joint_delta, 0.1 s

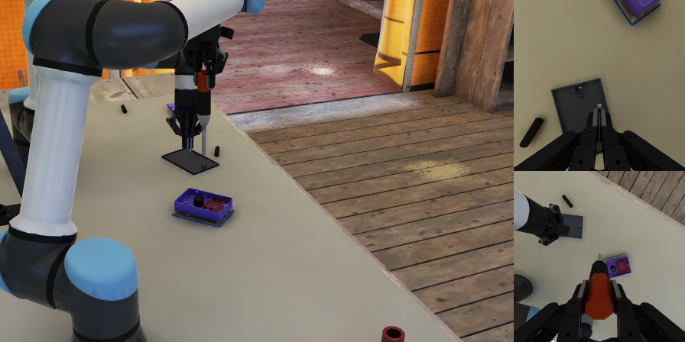R joints 43 22 68 90 90 16, 443 122 320, 0 0 -100, 45 -89 0, 32. L joints -9 3 130 124 75 87, 455 283 74, -11 -29 -95, -98 -10 15, 2. Camera -116 -1371 876, 39 80 -45, 91 -41 4

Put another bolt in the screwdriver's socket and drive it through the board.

R513529457489496454490 L477513481435428420498
